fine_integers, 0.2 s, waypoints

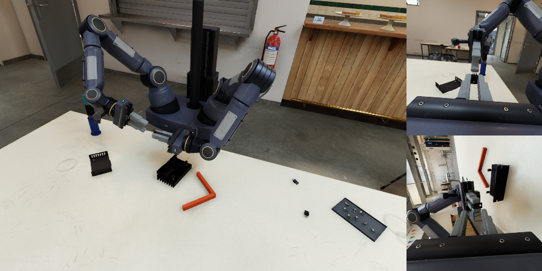R 430 -44 932, 1 94 -34, 0 -34 -94, 28. L 431 14 907, 1 -100 4, -100 -1 0, 13. Base. Camera 1065 396 1420, -78 -24 -57, -33 94 6
42989,-4412,93190,-19177,46,-44,2805,43110,1358,90706,11829,-11806,12345,1336,0,0,0

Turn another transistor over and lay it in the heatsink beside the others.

42934,-3532,92824,-19174,42,-41,2805,43113,1359,90708,11828,-11805,12346,855,0,0,0
